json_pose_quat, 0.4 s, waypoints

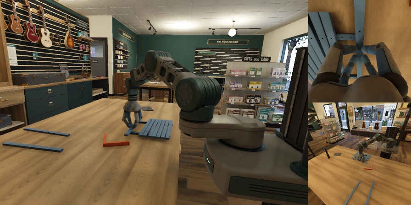R 561 -347 41, 0 -1 -100, 70 -71 1, 22, tips 0 -20 156, 20 0 157, 0 20 156, -20 0 156. Base. Camera 277 583 398, 16 -96 -21, -99 -17 4
{"arm": {"position": [0.561, -0.347, 0.041], "rotation": [0.004, 0.925, 0.381, -0.002], "gripper": 0.022, "thumb": [0.000, -0.020, 0.156], "index": [0.020, 0.000, 0.157], "middle": [0.000, 0.020, 0.156], "ring": [-0.020, 0.000, 0.156]}, "base": [0.000, 0.000, 0.000]}

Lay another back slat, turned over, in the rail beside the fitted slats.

{"arm": {"position": [0.562, -0.344, 0.039], "gripper": 0.007, "thumb": [0.000, -0.008, 0.150], "index": [0.000, 0.000, 0.146], "middle": [0.000, 0.003, 0.147], "ring": [-0.003, 0.000, 0.147]}}
